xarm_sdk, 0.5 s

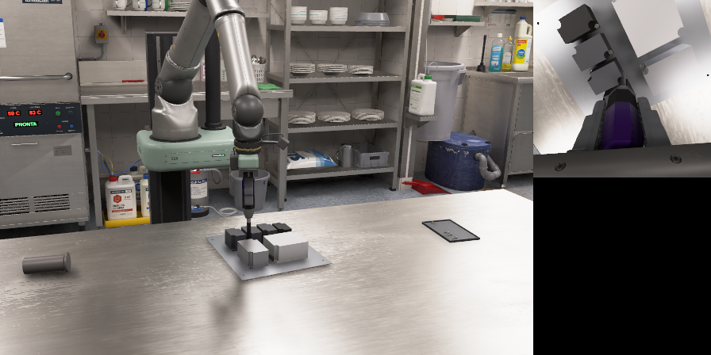R 503 103 148, -2 2 -100, 96 -29 -3, 32. Base. Camera 1755 -285 595, -90 31 -29, 32 95 2
arm.set_servo_cartesian([503.0, 103.4, 148.2, -178.3, -1.0, 73.3])
arm.set_gripper_position(246)
base.move(0.0, 0.0, 0.0)

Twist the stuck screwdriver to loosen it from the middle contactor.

arm.set_servo_cartesian([501.6, 103.6, 148.2, -178.7, -0.7, 73.7])
arm.set_gripper_position(0)
base.move(0.0, 0.1, 0.0)
